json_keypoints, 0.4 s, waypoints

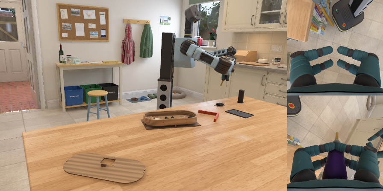R 377 123 915, -8 65 -75, 5 76 65, 0, tips 19 -7 105, 19 6 104, -19 11 106, -19 -11 107. L 402 292 930, -18 -30 -94, -87 50 0, 8, tips 19 12 109, 19 -12 109, -19 -12 109, -19 12 109. Base. Camera 164 -1888 1228, -23 94 -25, 97 25 2
{"right": {"points": [386.6, 44.6, 1005.0, 376.9, 115.5, 908.2, 377.9, 130.6, 921.2], "thumb": [18.8, -6.9, 105.2], "index": [18.6, 6.5, 103.7], "middle": [-18.6, 10.6, 106.4], "ring": [-18.6, -10.9, 107.0]}, "left": {"points": [423.3, 327.3, 1042.5, 390.1, 298.7, 929.9, 414.3, 284.7, 929.8], "thumb": [18.6, 12.1, 108.9], "index": [18.6, -12.1, 108.9], "middle": [-18.6, -11.7, 109.0], "ring": [-18.6, 12.0, 109.2]}, "base": [0.0, 0.0, 0.000]}

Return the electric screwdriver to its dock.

{"right": {"points": [430.5, -5.9, 1063.6, 423.0, 30.8, 949.2, 428.3, 48.7, 956.3], "thumb": [18.8, -2.9, 102.2], "index": [18.6, 0.5, 99.7], "middle": [-18.6, -0.3, 97.6], "ring": [-18.6, 0.0, 98.1]}, "left": {"points": [423.3, 327.1, 1042.6, 390.0, 298.5, 930.0, 414.2, 284.5, 929.9], "thumb": [18.6, 12.1, 108.8], "index": [18.6, -12.1, 108.8], "ring": [-18.6, 11.6, 109.1]}, "base": [-0.1, 0.0, 0.000]}
